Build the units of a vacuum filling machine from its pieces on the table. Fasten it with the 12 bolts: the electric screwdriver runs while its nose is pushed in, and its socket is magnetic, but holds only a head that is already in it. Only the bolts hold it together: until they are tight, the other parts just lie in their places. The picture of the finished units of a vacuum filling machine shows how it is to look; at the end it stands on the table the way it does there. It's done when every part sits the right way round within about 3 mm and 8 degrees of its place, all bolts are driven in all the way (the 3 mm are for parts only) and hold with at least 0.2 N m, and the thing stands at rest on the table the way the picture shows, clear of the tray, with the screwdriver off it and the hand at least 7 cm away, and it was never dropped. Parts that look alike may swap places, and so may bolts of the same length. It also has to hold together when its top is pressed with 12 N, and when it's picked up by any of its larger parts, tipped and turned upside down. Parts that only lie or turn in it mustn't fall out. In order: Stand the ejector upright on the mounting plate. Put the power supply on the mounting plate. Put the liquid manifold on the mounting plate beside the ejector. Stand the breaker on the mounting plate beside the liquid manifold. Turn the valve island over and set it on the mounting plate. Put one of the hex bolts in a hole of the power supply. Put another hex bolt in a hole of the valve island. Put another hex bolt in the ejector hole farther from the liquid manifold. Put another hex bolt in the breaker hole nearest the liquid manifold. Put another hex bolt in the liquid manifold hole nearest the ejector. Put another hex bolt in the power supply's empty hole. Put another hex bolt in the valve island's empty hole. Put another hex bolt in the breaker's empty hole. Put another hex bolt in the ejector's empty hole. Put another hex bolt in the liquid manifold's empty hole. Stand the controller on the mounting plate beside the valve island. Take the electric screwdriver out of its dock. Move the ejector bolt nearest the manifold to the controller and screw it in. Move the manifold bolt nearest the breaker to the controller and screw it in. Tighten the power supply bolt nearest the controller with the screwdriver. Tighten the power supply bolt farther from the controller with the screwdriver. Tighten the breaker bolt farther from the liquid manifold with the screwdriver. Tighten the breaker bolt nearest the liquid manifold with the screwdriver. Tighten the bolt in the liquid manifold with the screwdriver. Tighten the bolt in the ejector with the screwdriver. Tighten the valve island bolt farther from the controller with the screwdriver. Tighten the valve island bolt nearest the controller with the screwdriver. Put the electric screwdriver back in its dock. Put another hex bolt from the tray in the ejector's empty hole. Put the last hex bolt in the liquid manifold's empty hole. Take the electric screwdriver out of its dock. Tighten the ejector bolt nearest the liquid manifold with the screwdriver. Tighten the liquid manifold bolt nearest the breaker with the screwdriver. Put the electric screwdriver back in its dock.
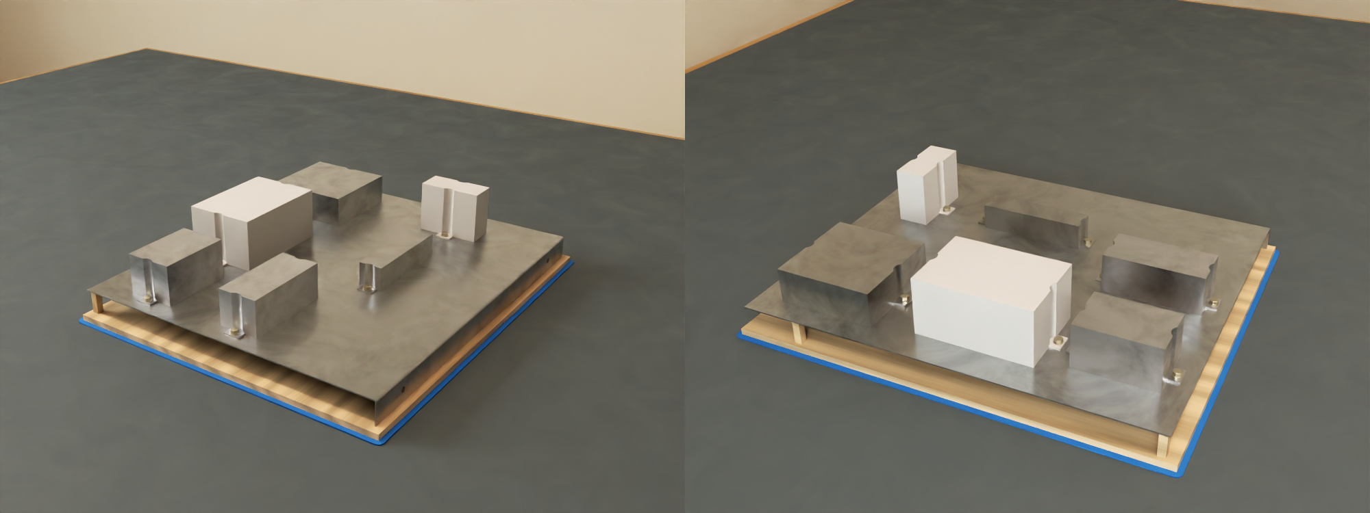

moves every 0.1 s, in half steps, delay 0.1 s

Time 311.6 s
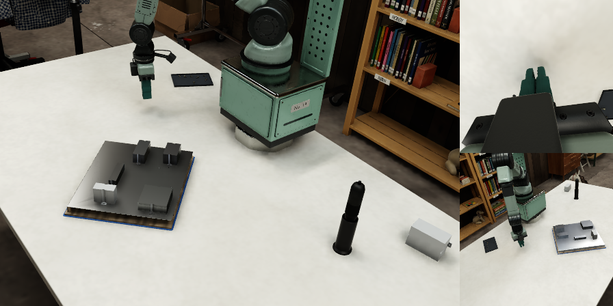C534 R445717639506600500488501599006e467581637

R491496425501564494500
R493496424499566496500
R495496424498566498500
R499496423498566498500
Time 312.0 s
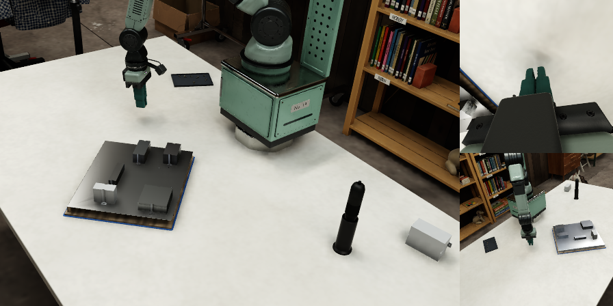C534 R443716622508600496537501593006e465581624

R501496423498564498500
R503498423498564500500
R504496417498566500500
R506496416498564498500e511496449
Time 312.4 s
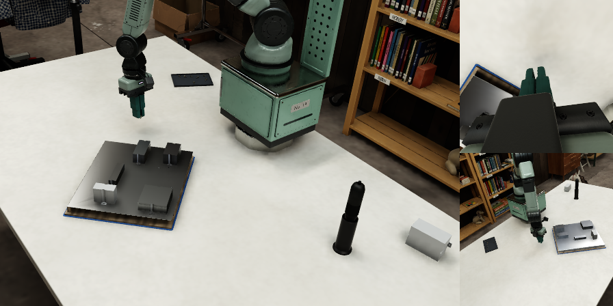C534 R443715605506599491577501564006e466580612

R506496410498564498500
R502496405498560500500
R497496402496554499500
R491496401496546499500
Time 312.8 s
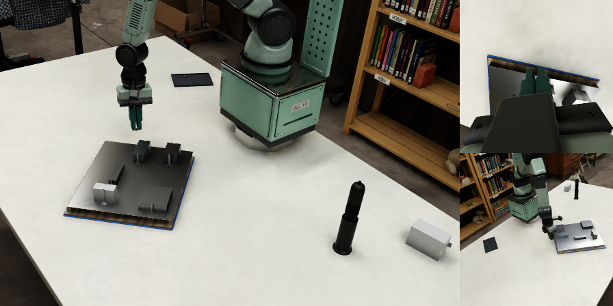C534 R444715585502599488597501524006e470580598

R487498400498538500500
R487498398498536500500
R488500407498532500500
R489512421498526500500
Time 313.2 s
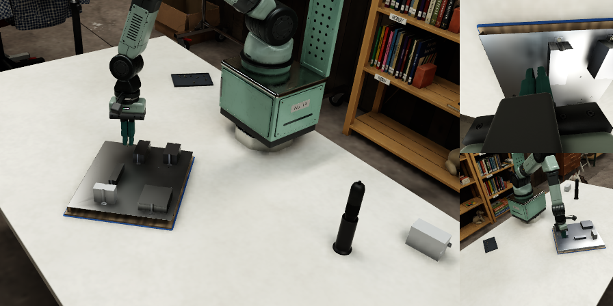C534 R441714563499599486600500496006e476583580

R491524446498518500500
R493530468
R496528485500502502500
R499516496
